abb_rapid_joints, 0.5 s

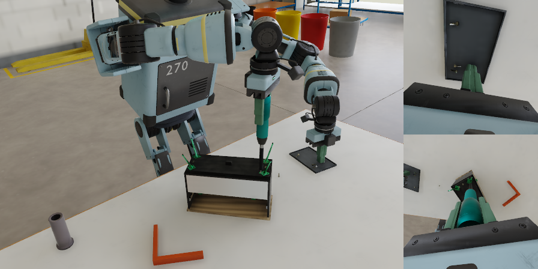R joints 122 15 -99 64 -76 93 23, 585 -105 326, -2 -2 -100, 41 -91 1, 36. L joints 81 35 -82 75 -110 76 -155, 540 244 21, 0 0 -100, 28 96 0, 0. Torso joints 467. Base. Camera 1143 -685 716, -72 50 -48, 60 80 -7
T_ROB_R: MoveAbsJ [122.3,15.1,-98.5,63.7,-75.7,92.9,23.5], vmax, fine, tool0;
T_ROB_R: g_MoveTo 36.4;
T_ROB_L: MoveAbsJ [80.6,34.8,-82.2,75.2,-110.4,75.9,-154.9], vmax, fine, tool0;
T_ROB_L: g_MoveTo 0.0;
Set_torso [466.8];
Set_base [0.0,0.0,0.0];

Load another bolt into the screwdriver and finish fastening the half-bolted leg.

T_ROB_R: MoveAbsJ [122.3,16.4,-98.4,65.3,-75.8,92.6,23.8], vmax, fine, tool0;
T_ROB_R: g_MoveTo 0.0;
T_ROB_L: MoveAbsJ [81.3,34.3,-82.0,74.3,-109.8,76.7,-155.5], vmax, fine, tool0;
T_ROB_L: g_MoveTo 15.0;
